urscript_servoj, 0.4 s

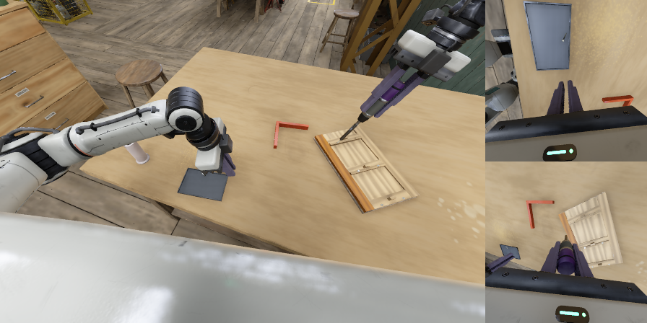R joints 89 37 -75 51 -83 103 26, 574 -293 207, -11 26 -96, -16 -96 -24, 29. L joints 56 38 -66 119 65 -88 -13, 402 83 73, 12 -24 -96, 99 10 10, 10. Torso joints 336. Base. Camera 140 10 532, 54 8 -84, 14 -99 0
servoj([1.5575, 0.6423, -1.3141, 0.8971, -1.4436, 1.7902, 0.4470]) # right
rq_move(196) # right
servoj([0.9689, 0.6719, -1.1576, 2.0767, 1.1288, -1.5276, -0.2226]) # left
rq_move(236) # left
set_torso([0.336])
set_base([0.000, 0.000, 0.0000])

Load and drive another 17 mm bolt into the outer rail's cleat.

servoj([1.6037, 0.5911, -1.3698, 0.7893, -1.5492, 1.7690, 0.4604]) # right
rq_move(255) # right
servoj([0.9145, 0.6726, -1.0916, 2.0589, 1.1158, -1.6294, 0.3097]) # left
rq_move(235) # left
set_base([0.000, 0.000, 0.0004])
